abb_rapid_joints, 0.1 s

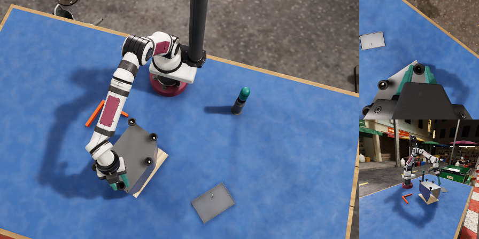R joints 5 29 82 -3 64 -61, 511 0 235, 28 17 -94, 53 -85 0, 30. Camera 560 228 1307, -29 -10 -95, -29 96 -1
MoveAbsJ [5.5,29.3,81.7,-3.0,63.5,-61.2], vmax, fine, tool0;
g_MoveTo 29.7;

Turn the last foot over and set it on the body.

MoveAbsJ [4.6,29.4,84.2,1.6,58.2,-61.1], vmax, fine, tool0;
g_MoveTo 24.4;
